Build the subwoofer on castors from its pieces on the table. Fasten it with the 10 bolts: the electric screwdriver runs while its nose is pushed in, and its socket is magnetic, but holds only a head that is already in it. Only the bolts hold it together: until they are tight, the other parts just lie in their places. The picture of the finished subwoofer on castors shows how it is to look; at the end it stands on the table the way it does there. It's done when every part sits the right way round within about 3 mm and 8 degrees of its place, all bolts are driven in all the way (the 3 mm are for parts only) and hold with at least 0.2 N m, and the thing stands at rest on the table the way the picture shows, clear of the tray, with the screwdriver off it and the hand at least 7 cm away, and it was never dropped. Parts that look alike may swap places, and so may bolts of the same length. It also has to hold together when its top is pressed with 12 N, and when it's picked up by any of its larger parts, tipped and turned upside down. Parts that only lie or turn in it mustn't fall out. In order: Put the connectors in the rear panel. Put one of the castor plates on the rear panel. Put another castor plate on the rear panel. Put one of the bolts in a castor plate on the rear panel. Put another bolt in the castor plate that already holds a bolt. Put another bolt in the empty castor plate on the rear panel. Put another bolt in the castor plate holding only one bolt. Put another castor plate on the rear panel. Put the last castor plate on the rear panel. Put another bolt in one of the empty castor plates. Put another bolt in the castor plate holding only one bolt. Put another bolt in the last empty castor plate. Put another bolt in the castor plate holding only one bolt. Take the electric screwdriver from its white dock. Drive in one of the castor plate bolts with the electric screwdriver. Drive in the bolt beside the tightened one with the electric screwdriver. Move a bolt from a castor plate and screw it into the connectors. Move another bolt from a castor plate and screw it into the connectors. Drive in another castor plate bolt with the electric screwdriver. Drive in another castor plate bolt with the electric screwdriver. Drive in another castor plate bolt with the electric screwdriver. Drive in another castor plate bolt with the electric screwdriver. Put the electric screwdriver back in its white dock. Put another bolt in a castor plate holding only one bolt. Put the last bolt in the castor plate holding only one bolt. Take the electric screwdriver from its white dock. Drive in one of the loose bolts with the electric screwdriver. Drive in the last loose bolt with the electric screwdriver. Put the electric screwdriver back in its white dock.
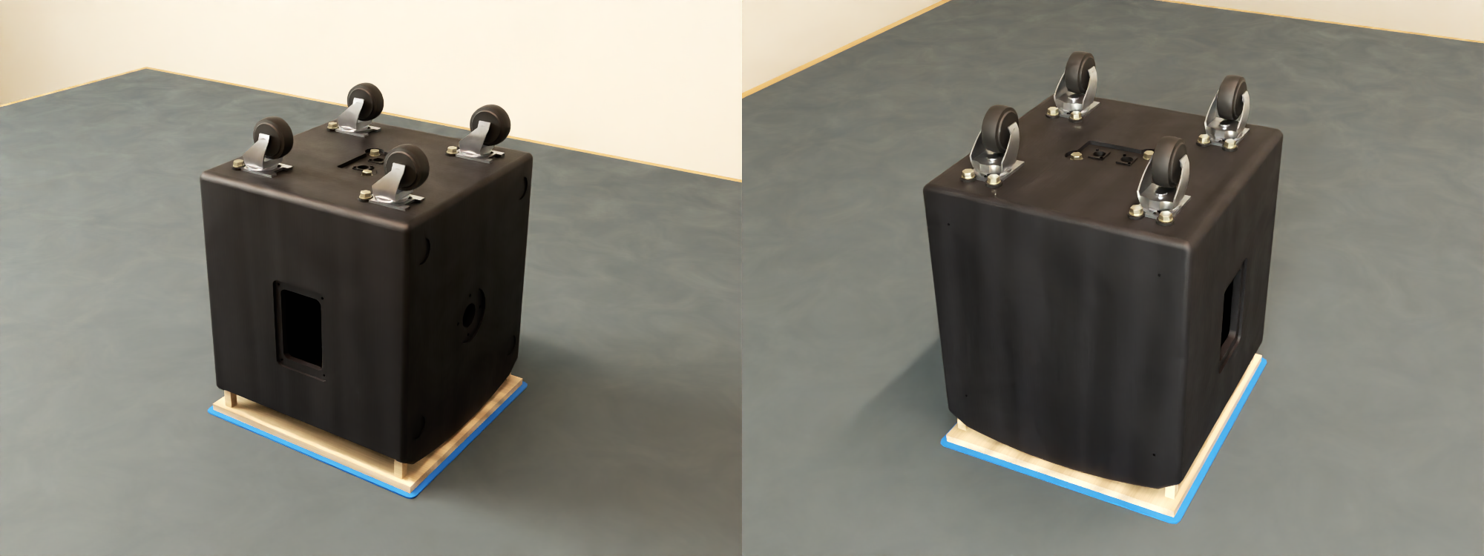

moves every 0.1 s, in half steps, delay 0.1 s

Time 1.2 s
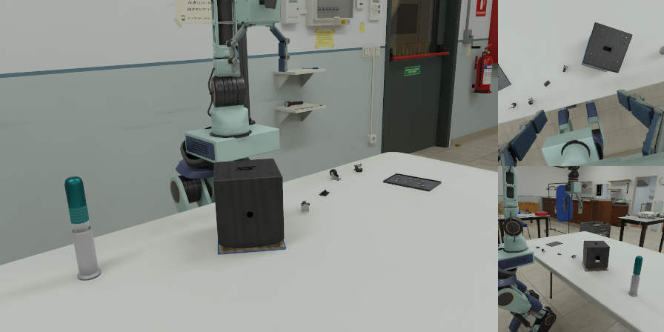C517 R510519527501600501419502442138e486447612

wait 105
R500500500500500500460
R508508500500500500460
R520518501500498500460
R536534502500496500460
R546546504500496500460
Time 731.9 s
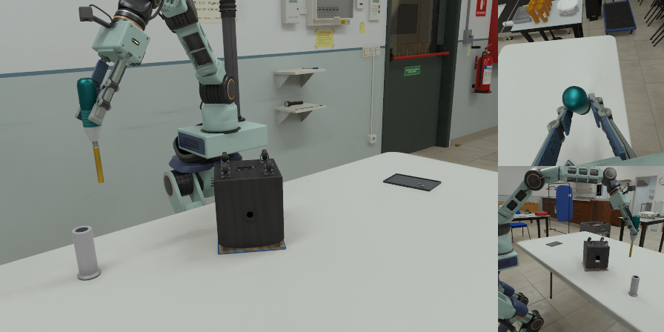C517 R420529454465583456422501563035e452479571

R463576478
R488594491e494510492
R504598496
R510596497
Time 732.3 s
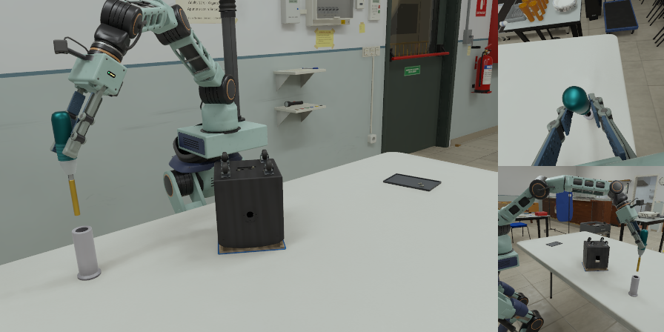C517 R412547449465582455422501563035e449484567

R508590500
R504578502
R502562502
R502550502
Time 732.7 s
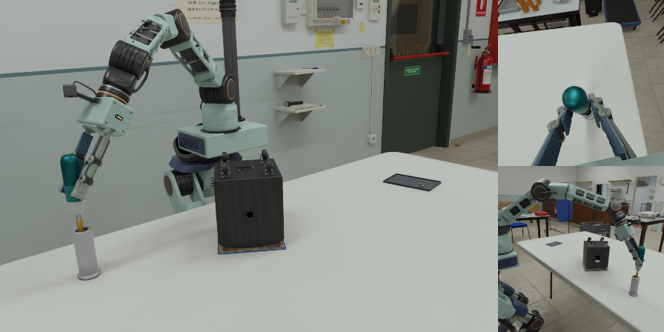C517 R413564449465582455422501563035e449487566

R502538502
R502524502
R500514504
R500516504
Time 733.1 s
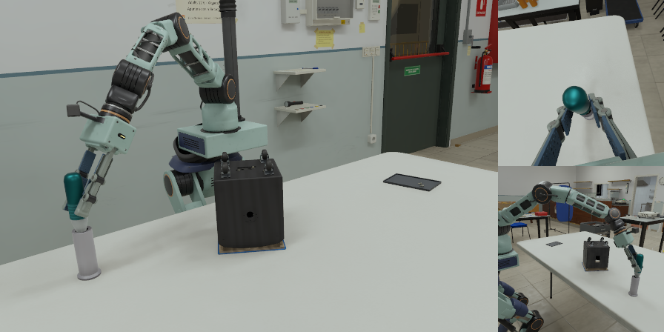C517 R414572449465581454422502563035e449489564

hold
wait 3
R500516504504500500525
hold
hold
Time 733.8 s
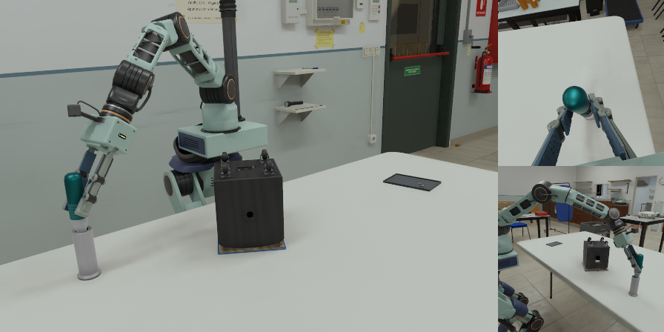C517 R414572449465581454422502563036e449489565

hold
hold
hold
hold
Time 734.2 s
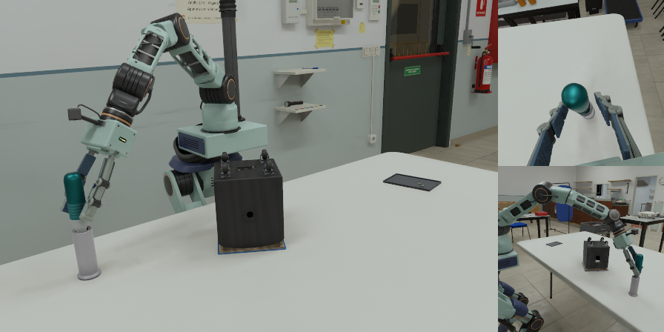C517 R414574449465582455422501563060e449489564

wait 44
R502498500
R506488506
R511474515e513474513
R515458523
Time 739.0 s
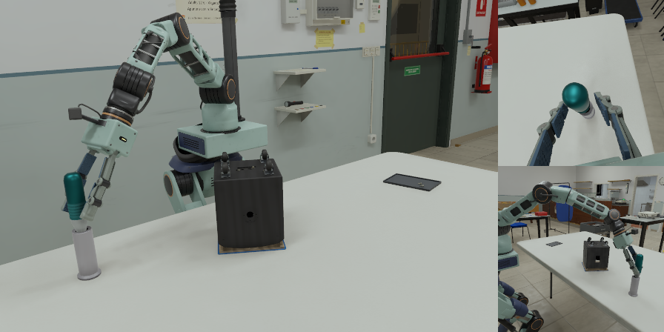C517 R414573450465582455422501563060e449488565

R519448525
R519436525
R517428523
R509432516
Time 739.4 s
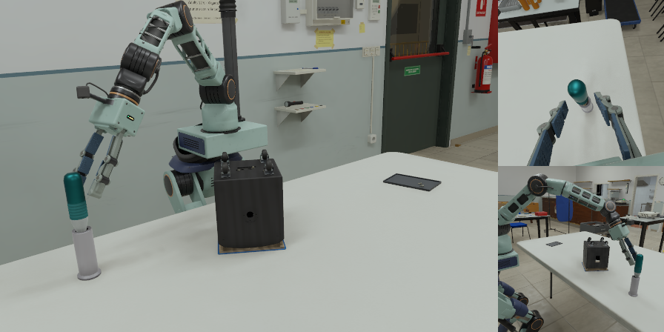C517 R418561455465582454422501563060e452479571

R504440506
R500450500
R500460498
R498478500
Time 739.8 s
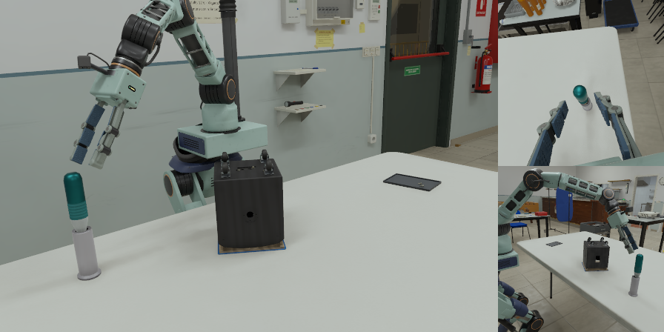C517 R419548457465582455422501563060e452475575

hold
hold
hold
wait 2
B500502500
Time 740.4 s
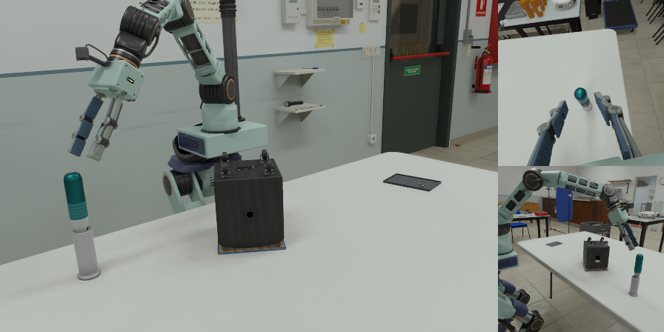C517 R419545457465582455422501563060e452475575

B502507500
B504514500
B505521500
B507527500
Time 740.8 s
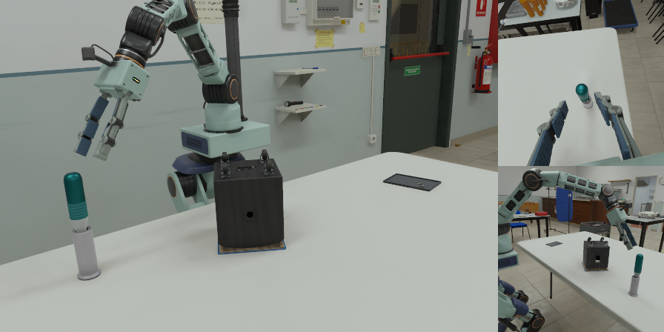C517 R423545458465582455422501563060e455475576

B508530500
B508532500
B508532500
B508531500
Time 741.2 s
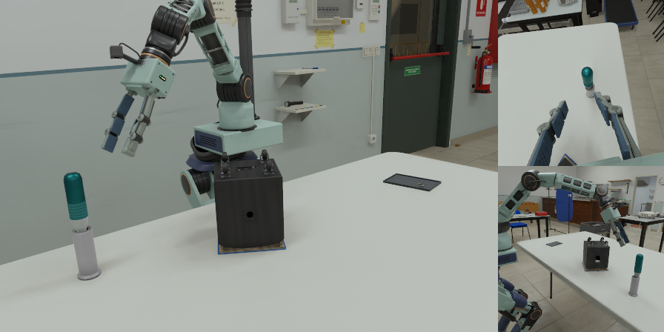C517 R437545464465582455422501563060e470475582

B507527500
B505522500
B504516500
B503509500
